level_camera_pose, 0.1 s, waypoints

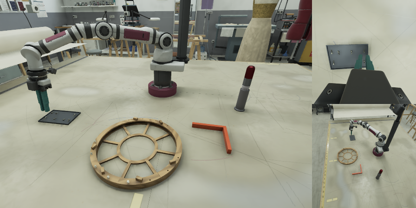R -499 369 619, -10 99 -8, -96 -7 28, 10. Camera 418, 0 49 87, 100 1 0
R375592405490599492404493528010

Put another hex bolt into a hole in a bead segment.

R375595405490599492404493528010
